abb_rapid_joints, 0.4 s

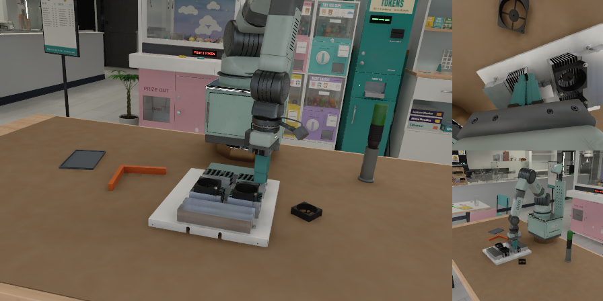R joints -29 47 -13 121 38 16 83, 376 94 76, 0 0 -100, 98 -18 0, 6. Camera 1210 152 428, -93 -17 -33, -20 98 7
MoveAbsJ [-28.8,46.9,-12.8,121.3,37.7,15.7,83.5], vmax, fine, tool0;
g_MoveTo 6.1;

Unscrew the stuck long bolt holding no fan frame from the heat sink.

g_MoveTo 0.0;
